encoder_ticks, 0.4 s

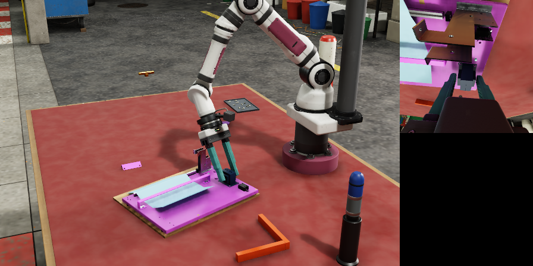R joints 9 39 119 26 52 14, 299 58 804, -16 47 -87, -94 -33 -1, 40. Camera 795 1218 1456, -31 -87 -38, -94 34 -2
2155,2492,3406,2339,2636,2205,40

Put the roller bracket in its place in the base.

2159,2442,3410,2296,2682,2230,40
